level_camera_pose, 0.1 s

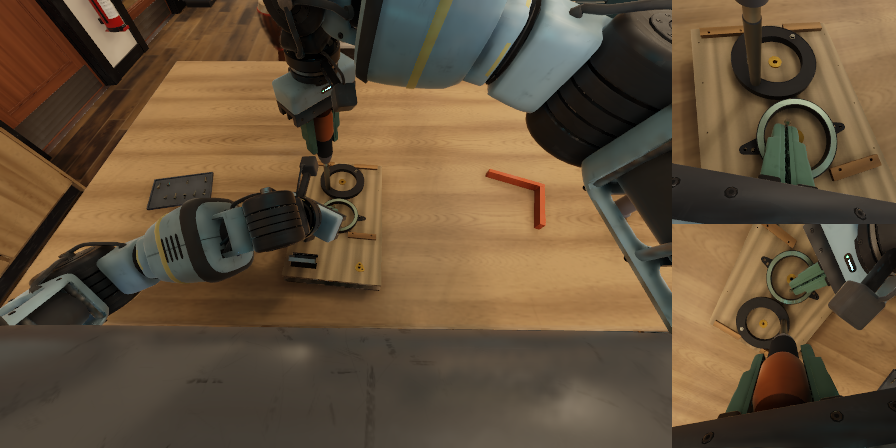R -25 284 347, 4 100 8, -76 8 -65, 37. L -12 425 285, 34 75 57, 86 -1 -51, 2. Base. Camera 474, 0 86 51, 100 0 0
R494571337504600508424508435037 L497606321534575557586499449002 B500500500

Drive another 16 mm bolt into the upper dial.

R494572337504600507424507435027 L496610321532577555587500450000
